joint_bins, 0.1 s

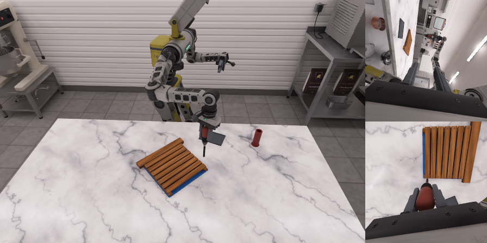R joints 62 82 -52 79 -104 101 104, 381 -584 250, -4 -14 -99, -94 34 -1, 32. L joints -10 33 5 115 123 -80 -165, 310 142 238, 0 -100 1, 0 1 100, 40. Torso joints 434. Base. Camera 524 -1324 987, -25 72 -65, 95 32 -1

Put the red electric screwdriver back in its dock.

135 125 132 128 125 138 125 0 128 128 128 128 128 128 128 93 128 128 128 128
